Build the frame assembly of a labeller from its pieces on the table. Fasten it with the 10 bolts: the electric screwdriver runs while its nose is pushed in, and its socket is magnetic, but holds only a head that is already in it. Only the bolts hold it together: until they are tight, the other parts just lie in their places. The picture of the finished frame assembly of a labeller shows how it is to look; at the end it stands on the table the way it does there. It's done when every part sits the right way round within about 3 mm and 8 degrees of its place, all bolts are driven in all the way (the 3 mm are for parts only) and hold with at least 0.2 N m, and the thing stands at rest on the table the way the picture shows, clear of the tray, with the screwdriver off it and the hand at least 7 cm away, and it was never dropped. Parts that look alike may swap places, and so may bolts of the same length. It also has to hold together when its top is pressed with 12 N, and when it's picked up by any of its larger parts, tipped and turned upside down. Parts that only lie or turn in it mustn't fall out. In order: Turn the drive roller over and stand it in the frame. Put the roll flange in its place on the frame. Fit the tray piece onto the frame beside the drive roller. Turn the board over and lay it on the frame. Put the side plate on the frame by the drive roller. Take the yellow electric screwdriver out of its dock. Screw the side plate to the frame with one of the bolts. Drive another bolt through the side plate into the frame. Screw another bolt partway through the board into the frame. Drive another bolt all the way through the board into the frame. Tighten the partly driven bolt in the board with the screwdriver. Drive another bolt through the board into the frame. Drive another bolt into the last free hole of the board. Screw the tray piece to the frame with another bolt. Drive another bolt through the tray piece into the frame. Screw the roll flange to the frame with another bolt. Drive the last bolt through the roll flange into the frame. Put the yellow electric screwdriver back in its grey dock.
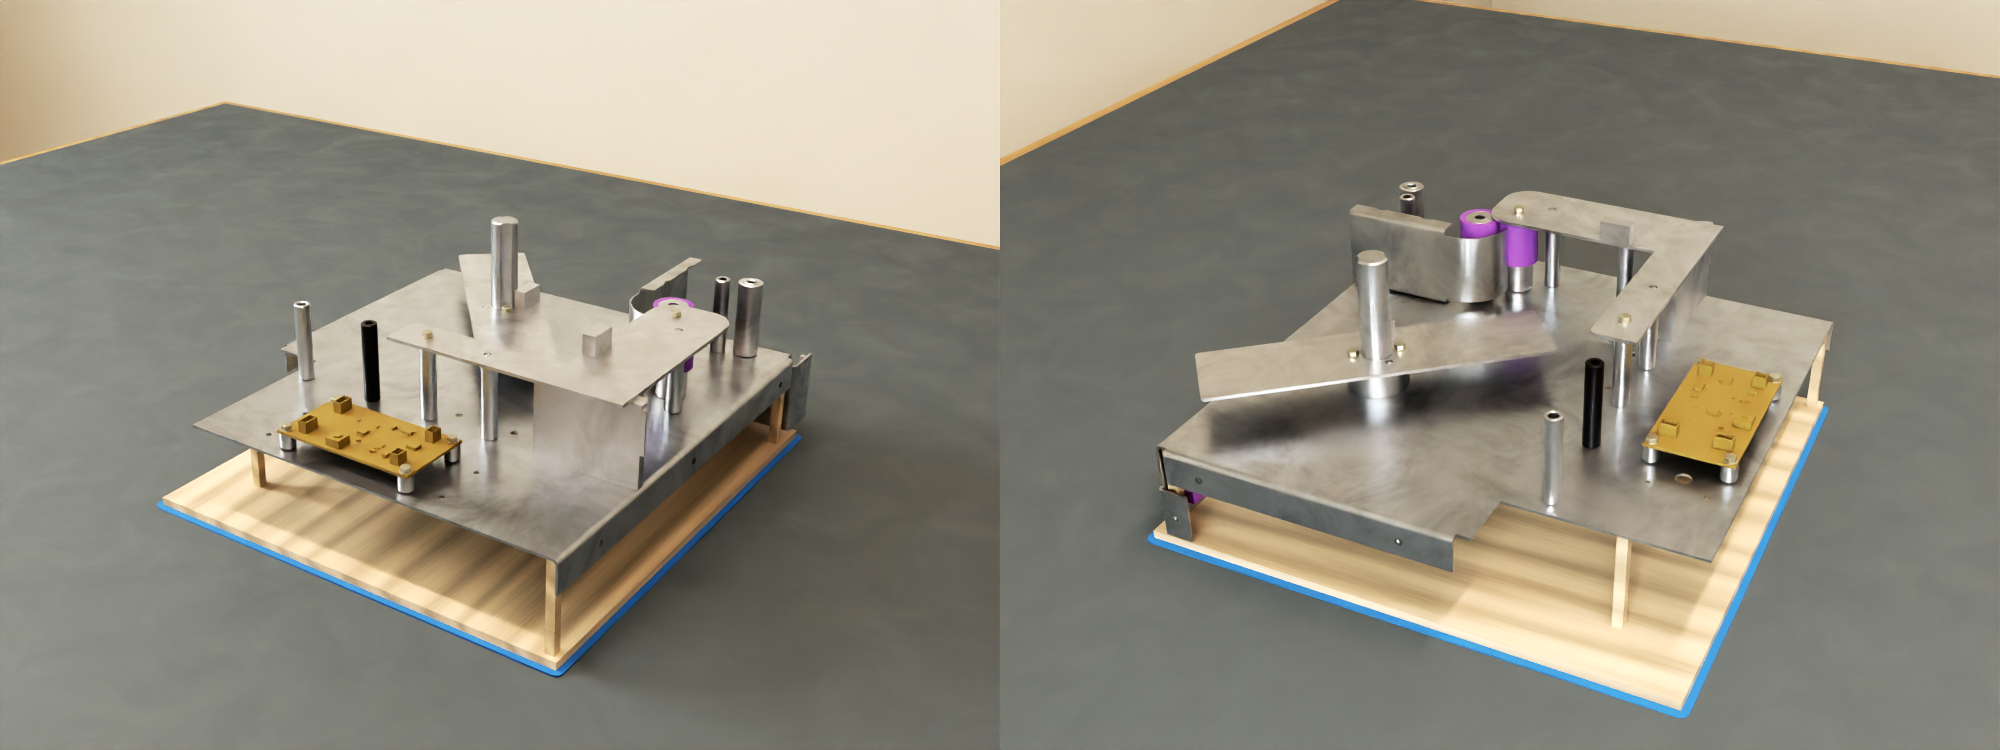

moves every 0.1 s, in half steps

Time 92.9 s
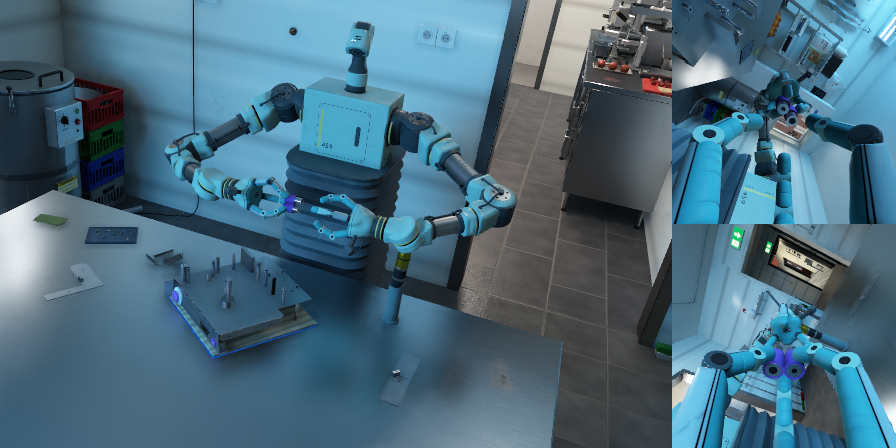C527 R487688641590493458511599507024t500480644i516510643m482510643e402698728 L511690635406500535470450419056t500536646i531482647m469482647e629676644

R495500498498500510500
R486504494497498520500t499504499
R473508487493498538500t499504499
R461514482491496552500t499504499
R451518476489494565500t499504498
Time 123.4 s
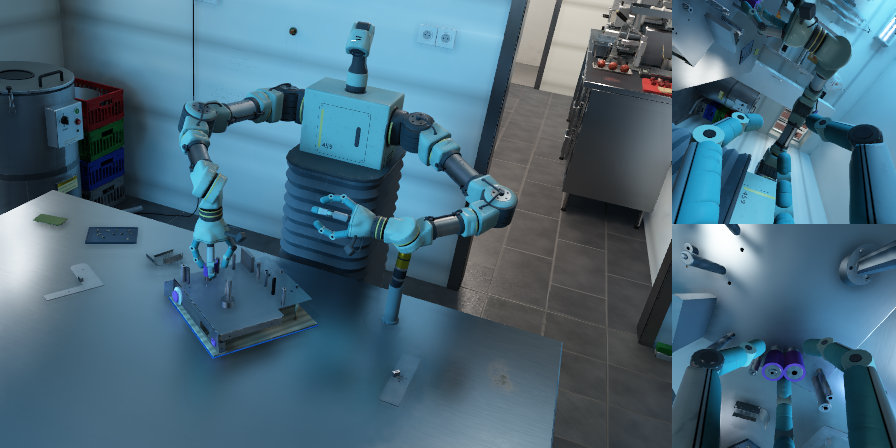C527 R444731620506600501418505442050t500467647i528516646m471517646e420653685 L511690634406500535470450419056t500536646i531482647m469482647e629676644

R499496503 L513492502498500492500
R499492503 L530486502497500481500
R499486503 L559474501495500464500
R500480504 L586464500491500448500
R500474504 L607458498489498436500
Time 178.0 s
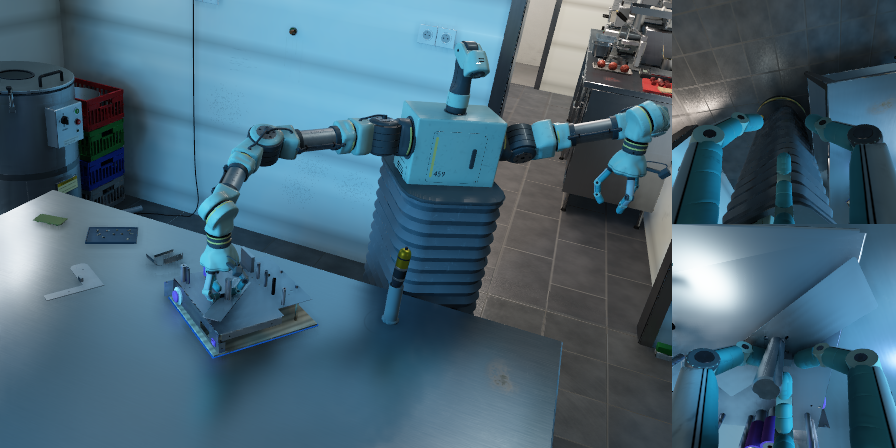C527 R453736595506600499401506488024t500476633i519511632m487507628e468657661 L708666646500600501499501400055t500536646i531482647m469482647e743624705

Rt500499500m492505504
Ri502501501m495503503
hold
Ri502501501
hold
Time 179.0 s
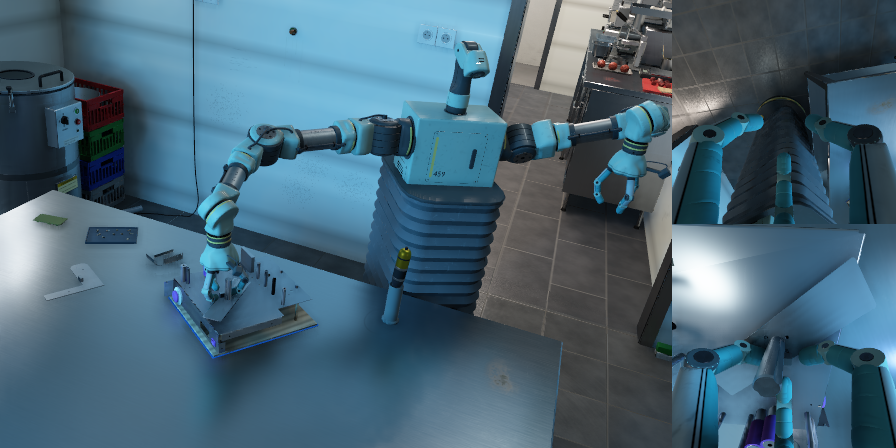C527 R453736595506600499401506488034t500475633i523513633m479512632e468657661 L708666646500600501499501400055t500536646i531482647m469482647e743624705

hold
Ri499499500
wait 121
R501494502
R501492502
R501488502
R502482504
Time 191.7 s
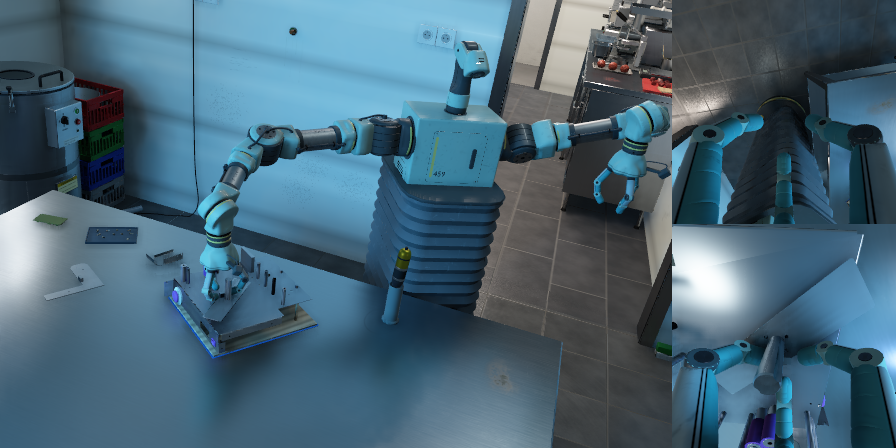C527 R453735595506600499401506488034t500475633i522512633m479512632e468657661 L708666646500600501499501400055t500536646i531482647m469482647e743624705

R502476504
R502464504
R502452504
R503440501
R503430501
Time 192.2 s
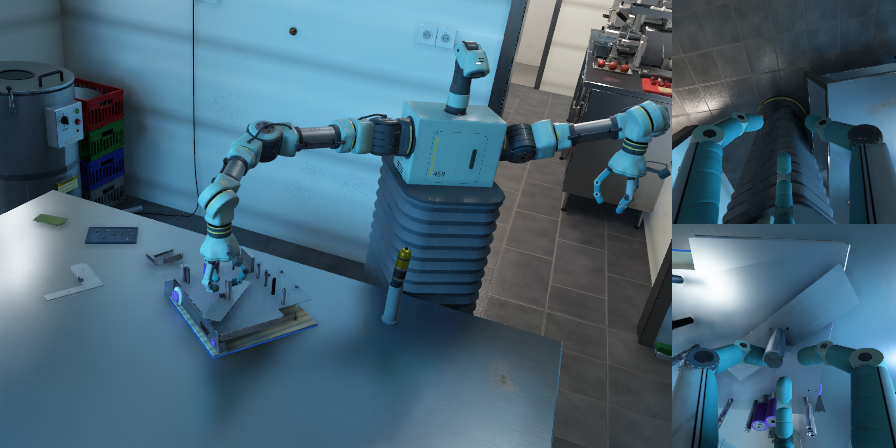C527 R453729595506600499401506488034t500475633i522512633m479512632e467655663 L708666646500600501499501400055t500536646i531482647m469482647e743624705

R501424502
R501424502
R502436504
R502452504
R502472504
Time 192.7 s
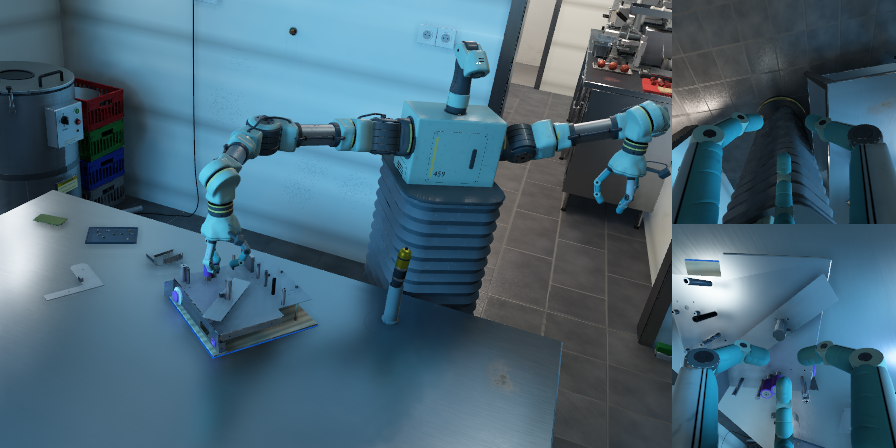C527 R453715595506600499401506488034t500475633i522512633m479512632e467651664 L708666646500600501499501400055t500536646i531482647m469482647e743624705

hold
R501494502
hold
hold
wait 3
B500500498
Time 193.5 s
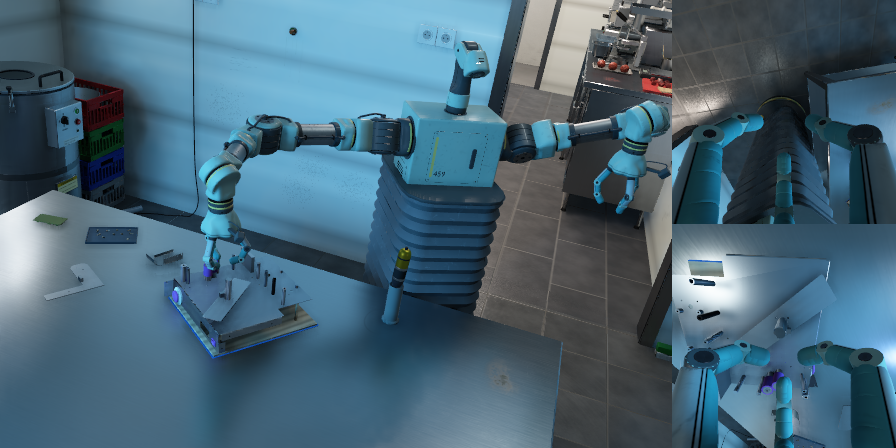C527 R453713595506600499401506488034t500475633i522512633m479512632e467651664 L708666646500600501499501400055t500536646i531482647m469482647e743624705

B500498489
B499496475
B498494460
B497492447
B497490436
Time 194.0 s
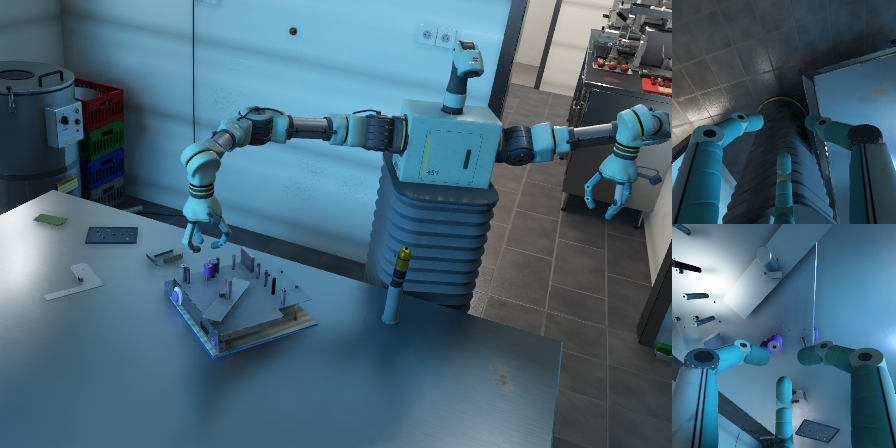C527 R435713616505600499400505501034t500475633i522512633m479512632e460651679 L695667634500600501486501401055t500536646i531482647m469482647e738624691

B496489429
B496489425
B496489425
B496489428
B497490434
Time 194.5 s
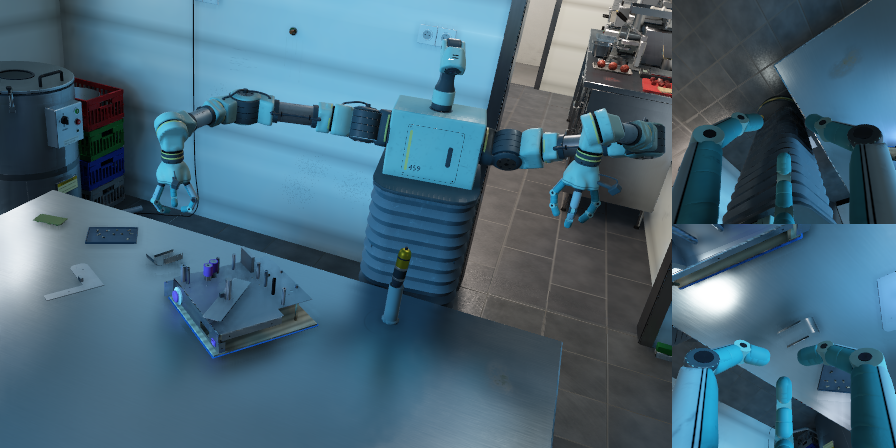C527 R408713665505600497404506527034t500475633i522512633m479512632e448651720 L663666614500600501460501408055t500536646i531482647m469482647e720624658

B497491443
B498493455
B498495469
B499498484
hold
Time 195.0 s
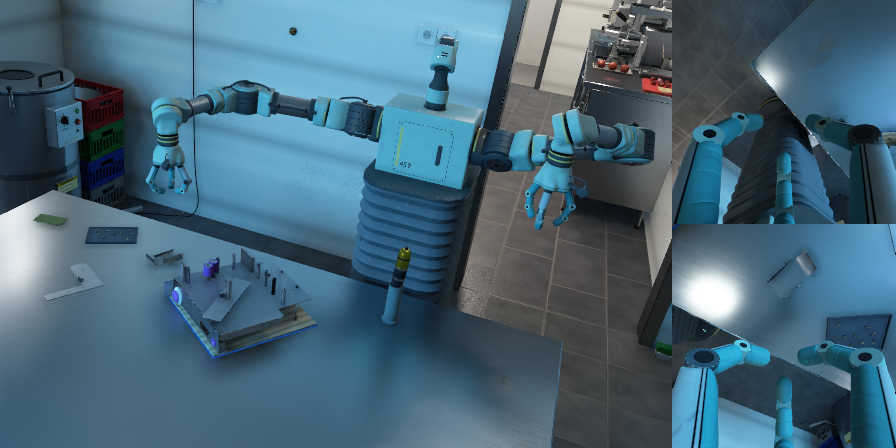C527 R400713690505600496408506538034t500475633i522512633m479512632e447651743 L647666608500600501449501414055t500536646i531482647m469482647e707624642

hold
hold
hold
hold
hold
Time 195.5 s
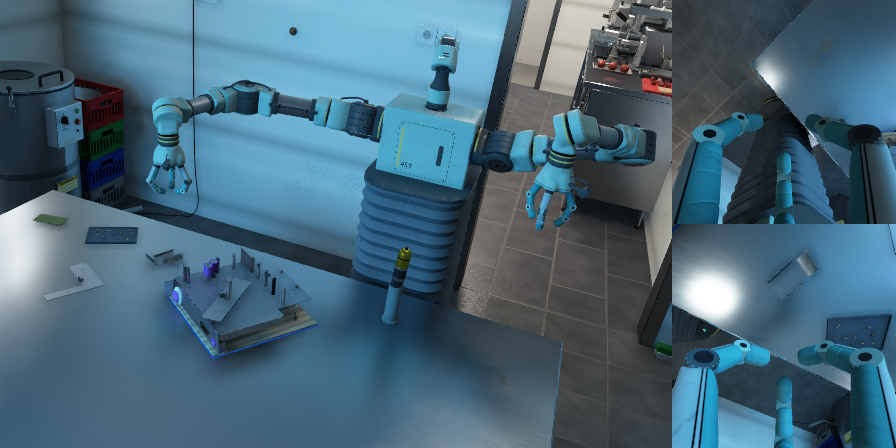C527 R400713690505600497408506538034t500475633i522512633m479512632e447651743 L648666608500600501449501414055t500536646i531482647m469482647e707624642

hold
hold
hold
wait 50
Rt500499502i501501502m498501502
Rt500488509i511507509m488507510
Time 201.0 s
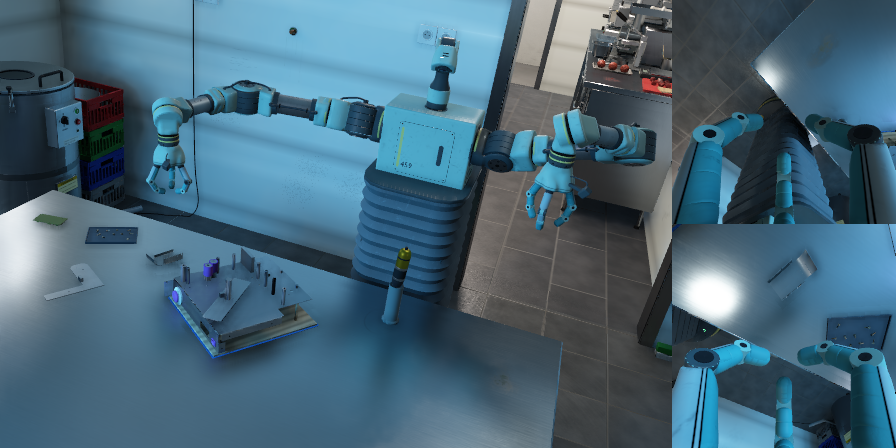C527 R400713690505600497408506538034t500475633i522512633m479512632e447651743 L648666608500600501449501414055t500536646i531482647m469482647e707624642

Rt500472515i528517515m471517516
Rt500453513i538522513m462522513
Rt500458505i534520505m466520505
Rt500472498i525514498m475514498
Rt500488497
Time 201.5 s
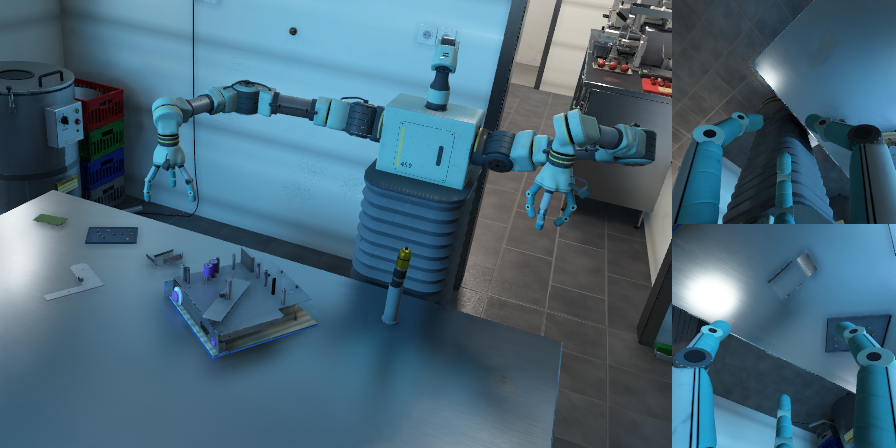C527 R400713690505600497408506538136t500423648i565538648m435537648e447651743 L648666608500600501449501414055t500536646i531482647m469482647e707624642

hold
hold
hold
hold
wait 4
R505502497500496500500t500509500i493496500m507496500
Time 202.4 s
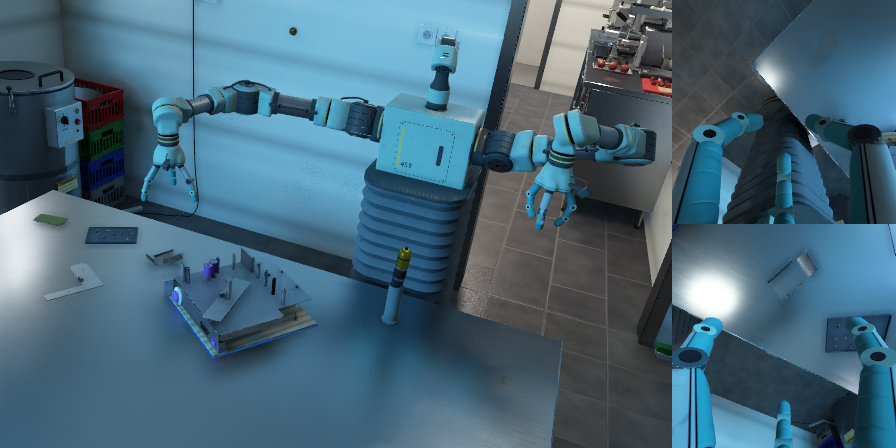C527 R400713690505600497408506538142t500418646i571541646m429541647e447651743 L648666608500600501449501414055t500536646i531482647m469482647e707624642

R510514488501490502500t500513500i489494500m511494500
R518532470499478503500t500512500i489494500m510494500
R527556448500462504500t500508500i490494500m510495500
R535576430500450504500t500506500i490494500m510495500
R540588418501442506500t500505500i490494500m510495500
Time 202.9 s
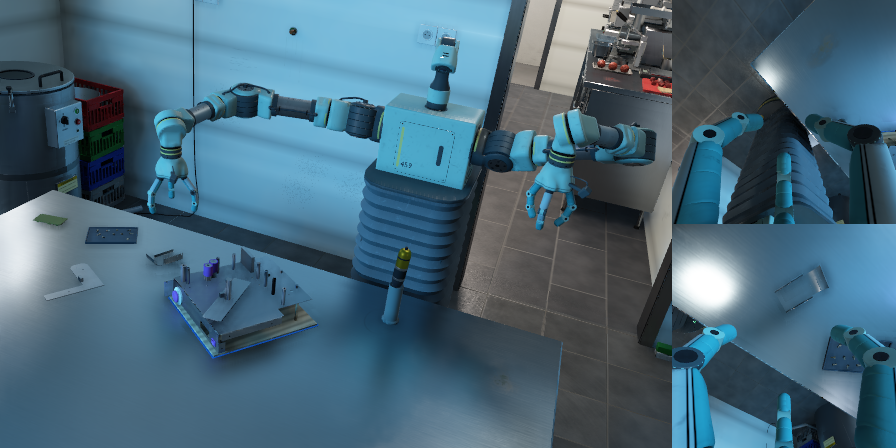C527 R404721682503600498402504520114t500434647i555532647m444532647e446652738 L648666608500600501449500414055t500536646i531482647m469482647e707624642

R542592417501440506500t500505500i490494500m510494500
R542590417500438504500t500506500i490494500m510494500
R538580426500444504500t500508500i490494500m510494500
R531562443499458503500t500509500i490494500m510494500
R521540462499472503500t500509500i490494500m510494500
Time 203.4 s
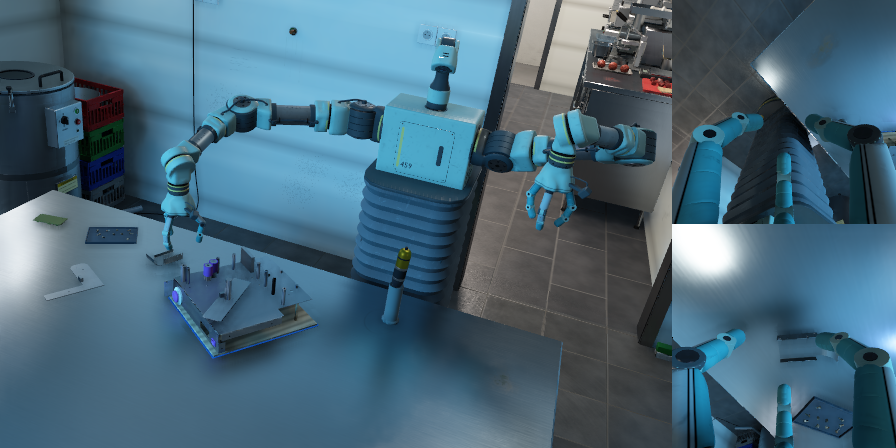C527 R412740666501600500402501479084t500445647i541523647m459524647e447658723 L648666608500600501449501414055t500536646i531482647m469482647e707624642

R511520483t500508500i490494500m510494500
Rt500508500i489494500m511494500
Rt500511500i489494500m511494500
R503496501500500500500t500512500i489494500m511494500
Rt500512500i491495500m510494500
